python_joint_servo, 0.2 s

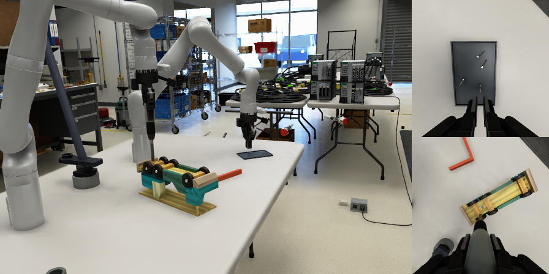R joints 38 17 -19 89 6 76 -16, 318 -6 300, -1 -1 -100, 66 -75 0, 35. L joints 1 46 43 97 -39 52 18, 503 532 68, -1 0 -100, 64 -77 0, 10. Camera 990 -1062 509, -39 89 -24, 92 39 -4
right.servo_j([0.656, 0.295, -0.326, 1.554, 0.100, 1.319, -0.277])
right.gripper.move(0.035)
left.servo_j([0.022, 0.808, 0.748, 1.700, -0.673, 0.912, 0.310])
left.gripper.move(0.010)

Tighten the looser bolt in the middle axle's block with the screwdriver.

right.servo_j([0.656, 0.297, -0.326, 1.564, 0.101, 1.306, -0.276])
right.gripper.move(0.025)
